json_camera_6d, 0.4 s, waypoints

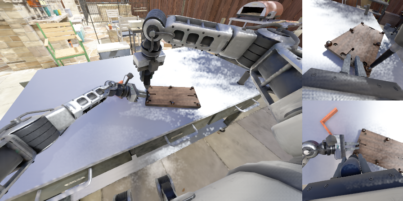R -22 -107 460, -16 48 86, 87 -35 35, 34. L -25 -34 600, 81 11 57, 37 65 -66, 14. Base. Head -18 45. Camera 441, 0 -71 -71
{"right": {"position": [-0.022, -0.107, 0.460], "rotation": [-0.473, -0.805, 0.359, 0.867, -0.352, 0.352], "gripper": 0.034}, "left": {"position": [-0.025, -0.034, 0.600], "rotation": [0.446, -0.749, -0.490, 0.375, 0.654, -0.657], "gripper": 0.014}, "base": [0.000, 0.000, 0.000], "head": [-0.306, 0.784]}

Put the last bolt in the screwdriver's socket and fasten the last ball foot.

{"right": {"position": [-0.025, -0.107, 0.460], "rotation": [-0.473, -0.805, 0.357, 0.867, -0.354, 0.351], "gripper": 0.024}, "left": {"position": [-0.025, -0.034, 0.600], "rotation": [0.446, -0.748, -0.490, 0.375, 0.654, -0.657], "gripper": 0.014}, "base": [0.000, 0.000, 0.000], "head": [-0.306, 0.784]}
